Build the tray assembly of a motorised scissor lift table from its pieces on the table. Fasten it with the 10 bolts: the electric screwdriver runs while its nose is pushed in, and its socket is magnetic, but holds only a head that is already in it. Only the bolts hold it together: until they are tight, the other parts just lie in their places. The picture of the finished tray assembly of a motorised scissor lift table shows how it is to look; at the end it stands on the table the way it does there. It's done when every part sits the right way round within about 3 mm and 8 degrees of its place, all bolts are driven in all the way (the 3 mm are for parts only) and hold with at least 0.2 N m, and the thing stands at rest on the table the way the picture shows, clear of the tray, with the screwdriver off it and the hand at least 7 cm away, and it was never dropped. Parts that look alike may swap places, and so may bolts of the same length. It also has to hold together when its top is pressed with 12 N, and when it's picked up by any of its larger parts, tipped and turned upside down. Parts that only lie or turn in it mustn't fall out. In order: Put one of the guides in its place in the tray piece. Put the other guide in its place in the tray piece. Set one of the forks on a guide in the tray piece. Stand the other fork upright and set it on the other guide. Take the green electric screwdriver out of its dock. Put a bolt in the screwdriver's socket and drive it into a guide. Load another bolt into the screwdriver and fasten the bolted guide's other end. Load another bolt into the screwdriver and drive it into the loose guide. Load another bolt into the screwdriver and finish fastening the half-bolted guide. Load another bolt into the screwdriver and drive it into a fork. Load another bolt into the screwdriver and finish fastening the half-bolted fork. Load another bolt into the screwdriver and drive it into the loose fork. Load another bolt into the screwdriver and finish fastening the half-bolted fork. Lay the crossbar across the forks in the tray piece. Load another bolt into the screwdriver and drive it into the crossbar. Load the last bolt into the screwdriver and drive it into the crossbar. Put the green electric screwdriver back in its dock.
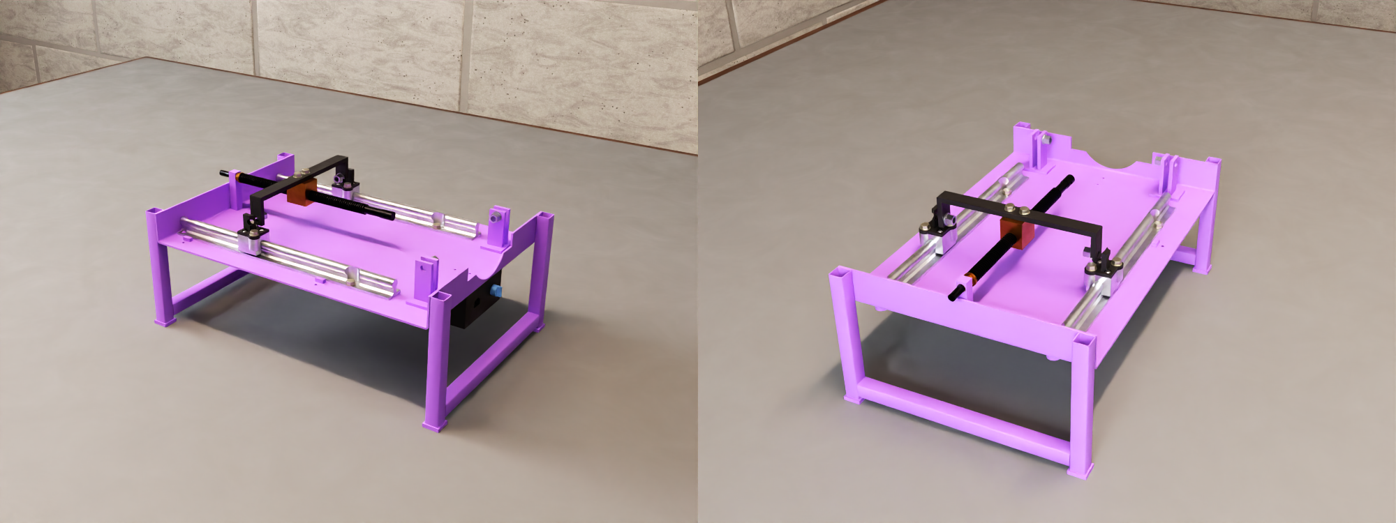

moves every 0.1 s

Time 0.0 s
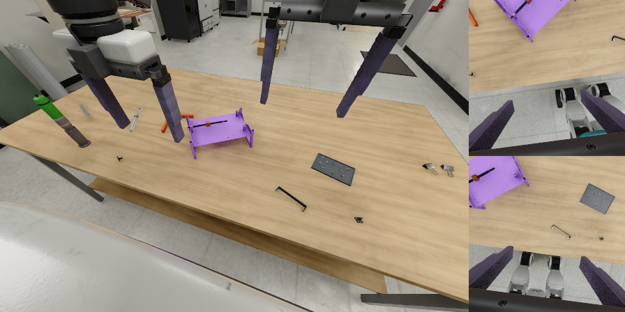C550 R536544316499600499595500468128e588508272 L460562315499600501594501465128e393493282 E518550

hold
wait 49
R499500500 L499500500 B500500503
R497500501500499500500 L497500499500499500500 B500500509
R494500502500498500500 L494500497500498500500 B500500516
R490500503500498500500 L491500496500498500500 B500500523
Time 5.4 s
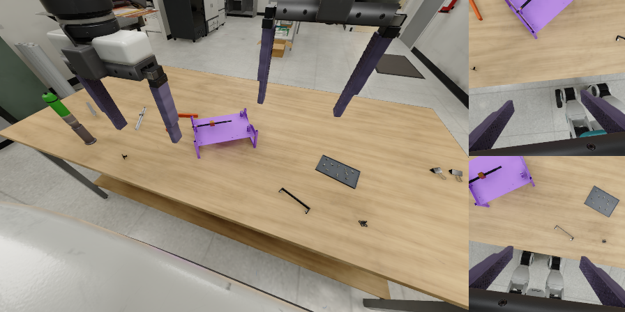C550 R534544316499600499595500470128e587508271 L458562315499600501594501467128e392494282 E518550

R488500504500497500500 L489500496500497500500 B500500530
R489500504500497500500 L488500496500497500500 B500500537
R489500503500497500500 L489500495500497500500 B500500543
R489500503500497500500 L490500495500497500500 B500500549
R489500503501497500500 L490500495500497500500 B500500555
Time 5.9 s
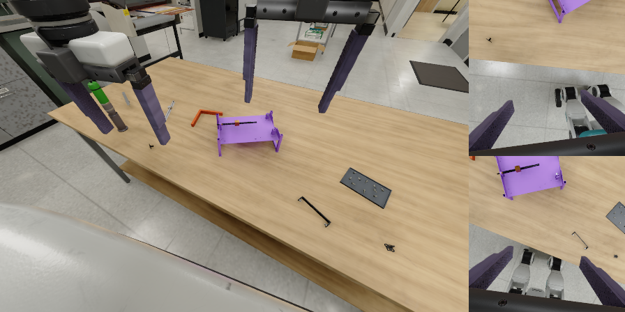C550 R528544318499600498597500475128e582507272 L452562312499600501596501472128e387499281 E518550

R490500502501497500500 L490500496500497501500 B500500560
R490499502500498500500 L491500496 B500500565
R491499502500498500500 L493500496500498500500 B500500569
R492500502500498500500 L493500496500498500500 B500500573
R493500502501498500500 L493500496500498500500 B500500576
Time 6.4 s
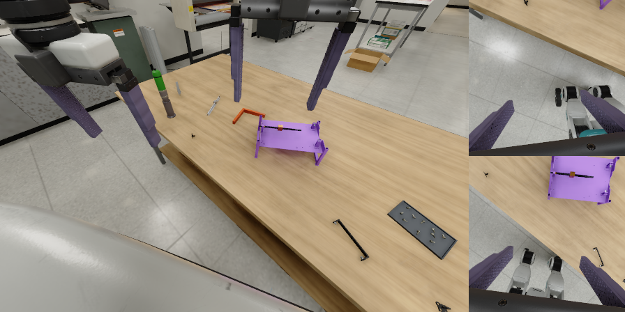C550 R523544319499600498598500479128e578507273 L448562310499600501597501476128e384504279 E518550

R494500501 L494500497 B500500579
R495500500500499500500 L496500498500499501500 B500500580
R497500501500499500500 L497500498500499501500 B500500581
R498500501 L498500498 B500500582
R498500500 L498500499500499500500 B500500582
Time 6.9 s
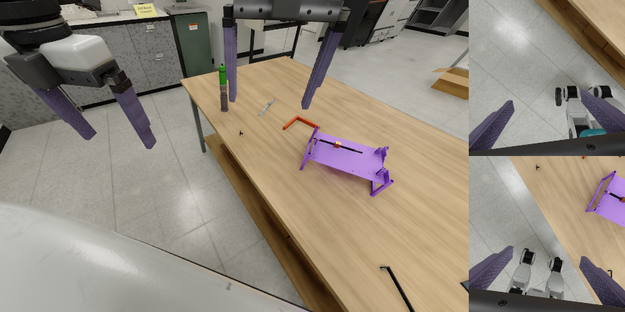C550 R521544320499600499598500481128e576507273 L446562309499600501598501478128e382506279 E518550

B500500581
B500500580
R502500500 L502499500 B500500578
R503500499 L503499501500501500500e502498504 B500500576
R504500499 L503500502 B500500572
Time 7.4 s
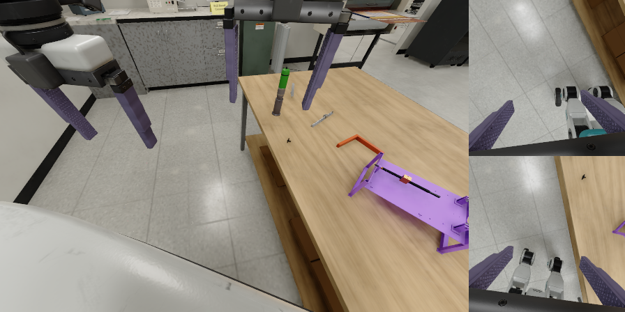C550 R522545320500600499598500481128e576507274 L446562309499600501598501478128e382507279 E518550

R505500499500501500500 L504501502499501501500 B500500568
R506500499500502500500 L505500502499502501500 B500500564
R507500499500502500500 L507499503500502500500 B500500560
R507500498500502500500 L507500504501502500500 B500500554
R508500498500502500500 L507500504500502500500 B500500548
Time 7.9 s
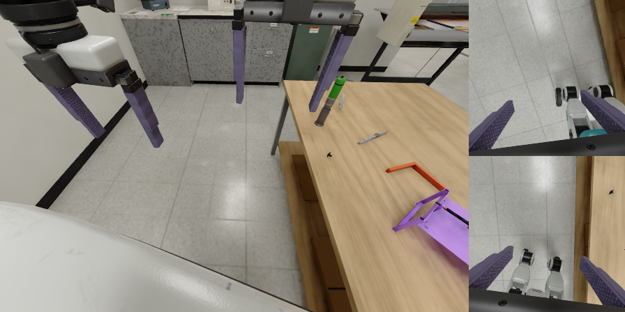C550 R525545319500600499598500478128e577507275 L449562311499600501597502475128e383503277 E518550

R510500498500503501500 L509500504500502500500 B500500542
R510500497500503501500 L509500504500503500500 B500500536
R510500497500503500500 L510500504500503500500 B500500530
R510500497500502500500 L510499505500503500500 B500500523
R512500497500503500500 L511500505500503500500 B500500515
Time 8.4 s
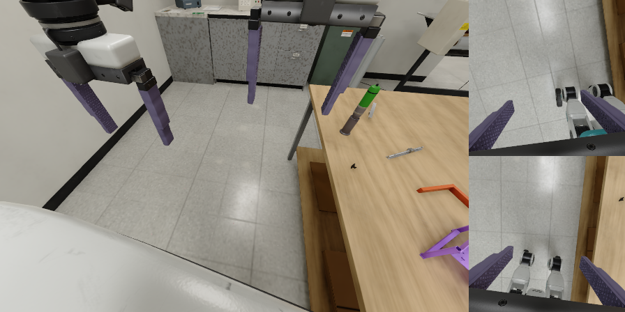C550 R530545318499600499596501474128e583508274 L454562313499600501595502470128e388498280 E518550

R513500496500503500500 L512500505500503500500 B500500507
R512500496500503500500 L511500505500503500500 B502500502
R510500497500503500500 L510500504500503500500 B507500500
R507500499 L507500503 B514500500
R503501500499501500500 B521500500
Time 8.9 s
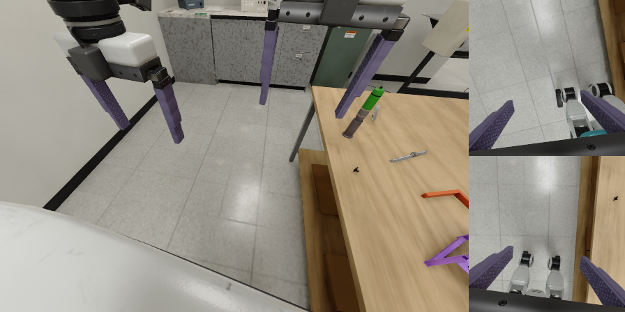C550 R536545316499600499595501468128e588509271 L460562316498600501594502465128e392494282 E518550

R501501500 B529500500
L501501501 B536500500
B542500500
L500500501500501500500 B547500500
B553500500
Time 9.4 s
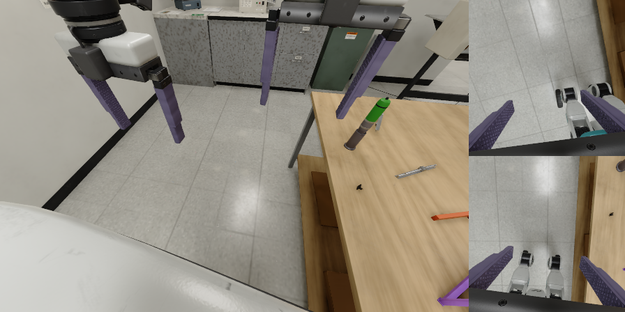C550 R536545316499600499595500468128e587509270 L460562316499600501594502465128e392494280 E518550

B557500500
B561500500
B565500501
B567500501
B569500500
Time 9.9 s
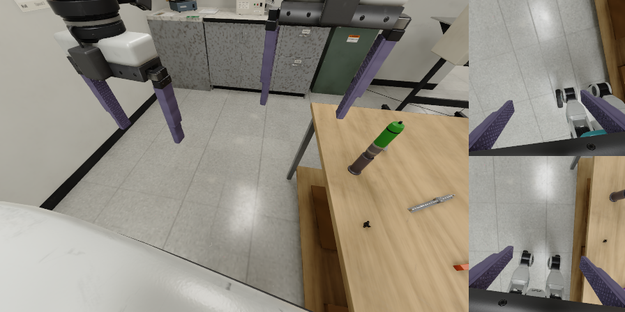C550 R536545315499600499595500468128e587509268 L460562315499600501594502465128e391494279 E518550

B570500500
B570500500
B569500500
R500500500 B568500500
B566500500
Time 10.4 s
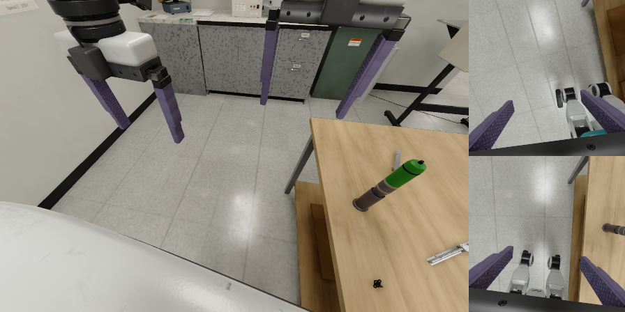C550 R536545316499600499595500468128e588509272 L460562316499600501594502465128e392494283 E518550

B563500500
B559500500
B555500500
B550500500
B545500500
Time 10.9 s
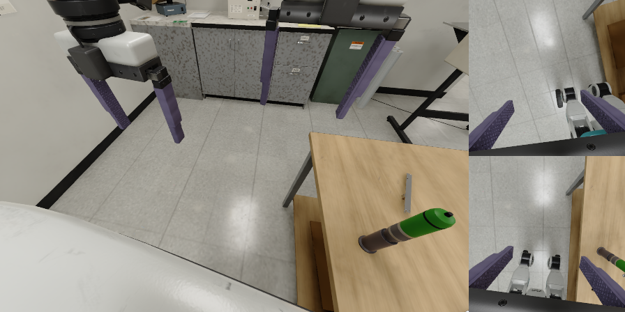C550 R536545316499600499595500468128e587509270 L460562315499600501594502465128e392494280 E518550

L500500499 B539500500
B532500500
B525500500
B518500500
B511500500
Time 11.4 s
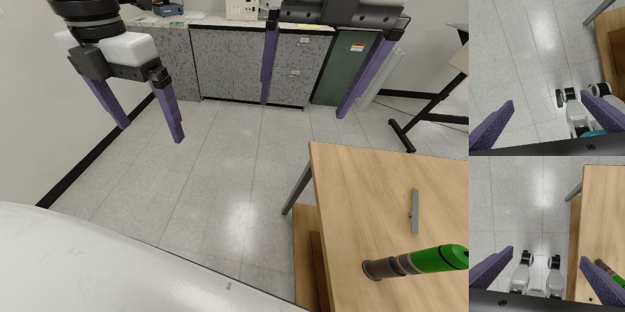C550 R536545316499600499595500468128e588509271 L460562315499600501594502465128e392494282 E518550

hold
B500500497
R503499498e503497497 L503499501 B500500491
R507500498500502500500 L507500503500501500500 B500500484
R510501498500503500500 L510501504500503500500 B500500477
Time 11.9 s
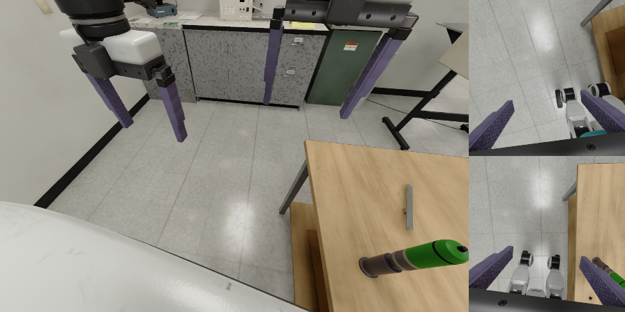C550 R538544315499600499594500466128e589508272 L462562316499600501593501463128e393493282 E518550

R511500496500503500500 L511500503500503500500 B500500471
R510499495500503500500 L510499503500503500500 B501500465
R510500496500503500500 L510500504500503500500 B501500460
R509501497500502500500 L510500503 B500500455
R508500496500502500500 L509500502500502499500 B500500449
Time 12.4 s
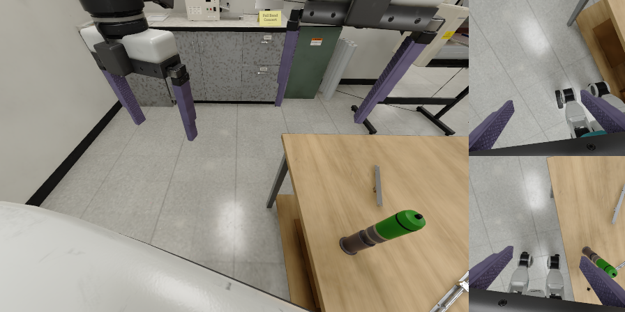C550 R543545313499600499592500462128e593509271 L467562318499600501591501459128e398490284 E518550

R508499495500502500500 L509500502501503499500 B500500444
R509500496500502500500 L509500503501503500500 B500500440
R508500497500503500500 L508500502500502500500 B500500436
R507500497 L507500502500502500500 B500500431
R506500496499502500500 L507500502500502500500 B500500428
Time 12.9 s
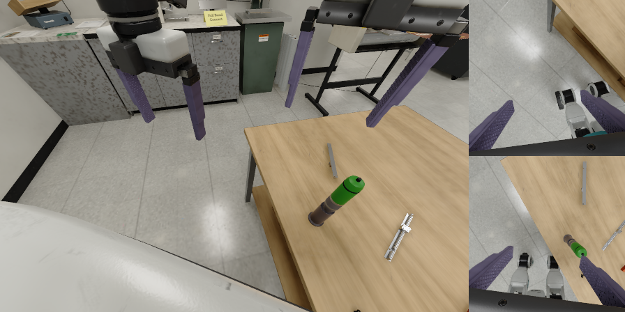C550 R547544311499600499591500458128e597510270 L472562319499600501589501454128e401488286 E518550

R506500496 L507500501 B500500425
R506500497500501500500 L505500501500501500500 B500500423
R505500498500501500500 L504500501500502500500 B500500420
R504500498500501500500 L504500501 B500500419
R503500498500501500500 L504500501 B500500418
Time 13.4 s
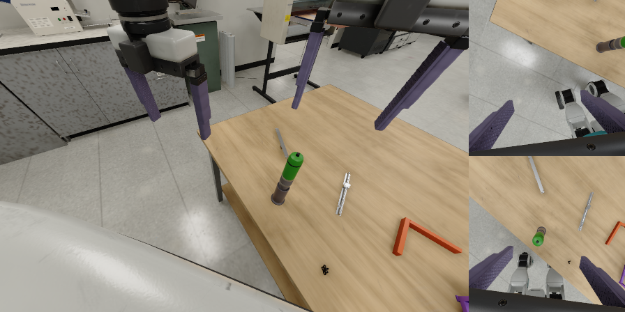C550 R550544309499600499590501455128e599510269 L474562320499600501588501452128e404487287 E518550

B500500417
R501499499 L502500500 B500500417
L501500500501501500500 B500500417
R501500500 B500500418
R500500500 L499499500500500499500 B500500420
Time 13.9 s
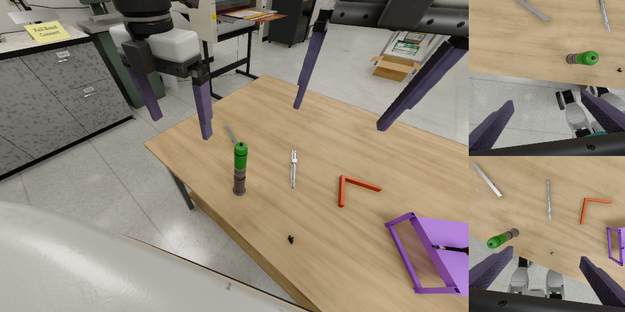C550 R550544309499600499589501455128e600510268 L475562320499600501587502452128e404487287 E518550

R498500501 L498500500 B500500422
R497500502 L497500499500499500500 B500500423
R497500502 L497500499 B500500426
R497500501500499500500 L496500499500499500500 B500500430
R495500502500498499500 L494500499500498500500 B500500433
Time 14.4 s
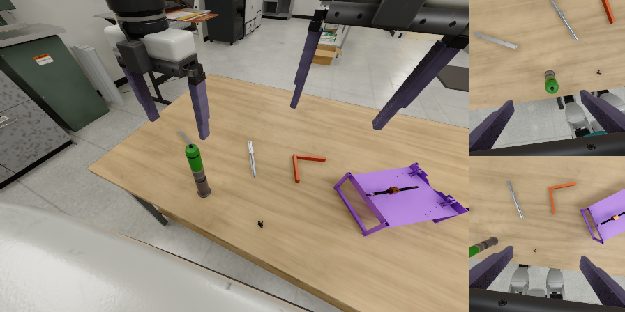C550 R549544310499600499590501456128e599510269 L473562320499600501588501453128e403487287 E518550

R494500502500498499500 L494500498 B500500437
R494500503500498500500 L494500498500499500500 B500500442
R494500503 L493500498500498500500 B500500447
R493500503500498500500 L492500498500498500500 B500500451
R492500503500498500500 L492500498500498500500 B500500456
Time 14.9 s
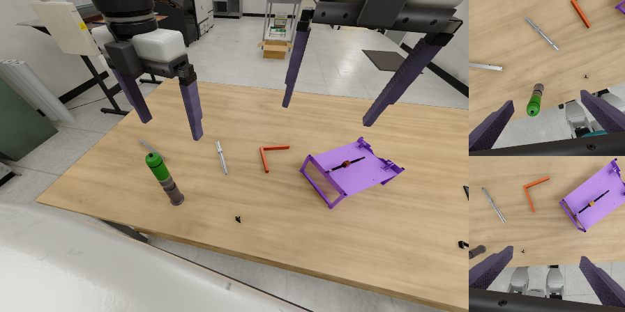C550 R545544312499600499591500459128e596510269 L469562318499600501590502456128e401488286 E518550

R492500504500498500500 L492500498500497500500 B500500462
R491500504500497500500 L491500498500497499500 B500500469
R490500504500497500500 L490500497500498499500 B500500475
R490499504500497500500 L490500496500498500500 B500500480
R491500504 L490500497500497501500 B500500486
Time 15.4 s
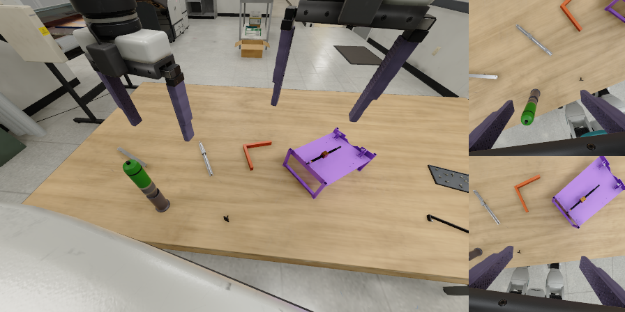C550 R540544314499600499593500464128e592509271 L464562317499600501592501461128e397491285 E518550

R491500504500498500500 L490500497500497500500 B500500493
R490500504500497500500 L490500496500497500500
R490500503501497500500 L490500497
R494500502 L494500498500499500500
R497500501500499500500 L497500499500499500500
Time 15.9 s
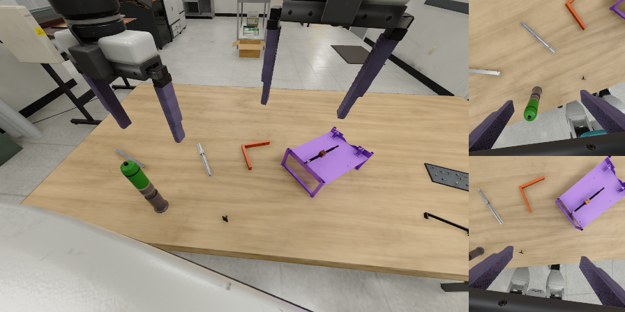C550 R536544315499600499595501468128e589509272 L460562316499600501593501464128e393494283 E518550

R499500501
hold
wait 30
L499500501
L498500502500499500500
L496499504501497499500
